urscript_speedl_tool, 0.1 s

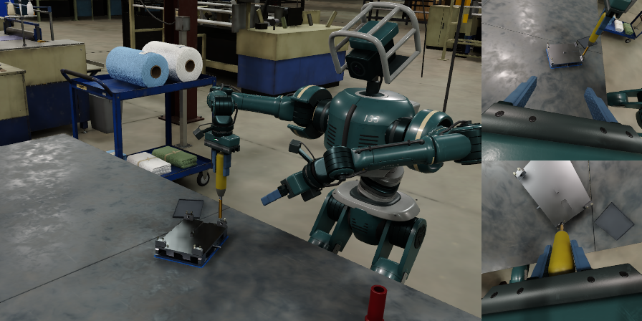R -42 585 1505, 0 100 0, -73 -1 69, 34. L 114 521 1183, -57 63 53, 69 0 73, 90. Base. Camera 816, 1 34 94, 100 -3 0

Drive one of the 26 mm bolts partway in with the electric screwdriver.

speedl(in_tool([-0.005, 0.006, 0.001, 0.00, 0.00, 0.00]), a=5) # right
rq_move(255) # right
speedl(in_tool([0.000, 0.000, 0.000, 0.00, 0.00, 0.00]), a=5) # left
rq_move(46) # left
set_base([0.000, 0.000, 0.00])
